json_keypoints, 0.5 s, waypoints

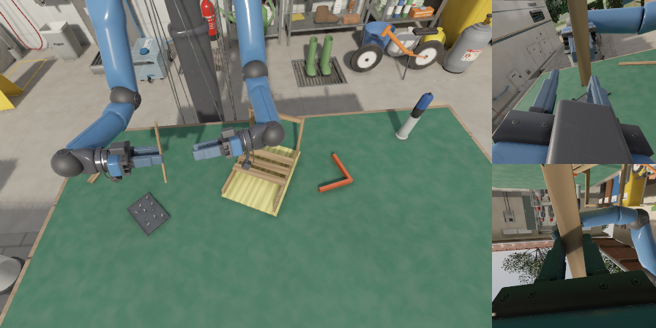R 532 -174 271, 1 98 -21, -99 -3 -17, 29. L 555 -60 271, -1 -100 0, -86 1 -50, 46. Base. Camera 1011 0 802, -57 9 -81, 25 97 -6
{"right": {"points": [531.1, -291.6, 296.5, 556.4, -173.7, 275.3, 508.2, -175.0, 267.0]}, "left": {"points": [555.8, 60.1, 271.2, 526.2, -59.6, 254.3, 583.3, -60.2, 287.6]}, "base": [0.0, 0.0, 0.000]}

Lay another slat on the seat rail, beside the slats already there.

{"right": {"points": [532.5, -223.3, 317.9, 540.7, -103.3, 322.7, 522.7, -103.4, 312.7]}, "left": {"points": [555.6, 60.0, 271.4, 526.1, -59.7, 254.4, 583.1, -60.3, 287.6]}}
